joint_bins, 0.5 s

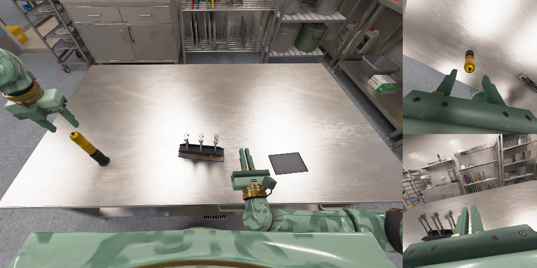R joints 25 42 -91 116 -41 -99 136, 379 -148 946, 100 5 0, 5 -100 0, 8. L joints 79 74 -80 99 117 -104 74, 432 443 1028, 1 0 -100, 30 -95 0, 56. Torso joints 404. Base. Head 0 55. Camera 117 0 1430, 57 0 -82, 0 -100 0

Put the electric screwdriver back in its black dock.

127 170 133 163 125 136 130 131 128 128 128 128 128 128 128 131 128 128 128 128 128 128
